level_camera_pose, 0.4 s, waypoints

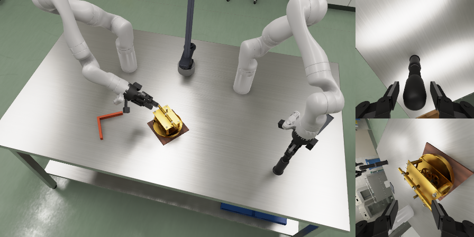R -135 1084 802, 79 59 -17, -50 78 38, 60. L 448 1026 534, 0 100 0, 70 0 71, 56. Camera 1235, -1 83 56, 100 1 0
R466771451579559483450578538060 L612756383500600500570500571056

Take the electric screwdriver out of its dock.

L612758383500600500570500571016
